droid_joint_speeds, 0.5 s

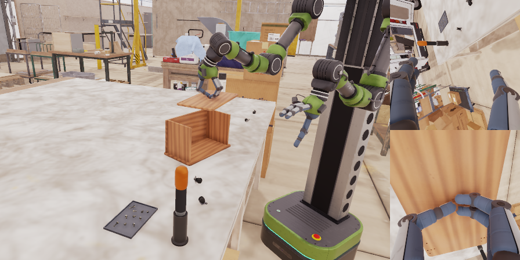R joints -5 38 75 -27 -98 -122, 688 -197 260, -8 15 -99, -48 86 17, 0, tips 0 -7 127, 12 9 131, -12 9 131. L joints 0 11 107 0 -104 0, 652 221 246, 80 0 -59, -59 0 -80, 126, tips 0 75 145, 12 -74 147, -12 -74 147. Torso joints 688. Base. Camera 1419 776 565, -52 -78 -35, -84 55 4

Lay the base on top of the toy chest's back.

[0.02, 0.05, -0.26, -0.04, 0.08, 0.27, 1.00, 0.000, 0.000, 0.000, 0.000, 0.000, 0.000, 0.000, 0.000, 0.000, 0.00, 0.00, 0.00, 0.00, 0.00, 0.00, 0.00, 0.000, 0.000, 0.000, 0.000, 0.000, 0.000, 0.000, 0.000, 0.000, 0.000, 0.000, 0.000, 0.000]
